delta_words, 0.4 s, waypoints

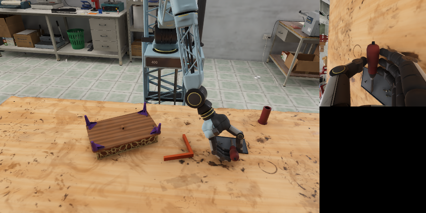R 314 645 635, 58 73 -38, -78 63 2, 29, tips 0 -27 175, 30 25 177, 0 26 177, -30 24 177. Camera 702, 1 56 83, 100 -2 0

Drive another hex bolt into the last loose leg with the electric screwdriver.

R right 2 up 1 away 5 tipaway 0 close 16t500519493i500489497m500490497r500491497
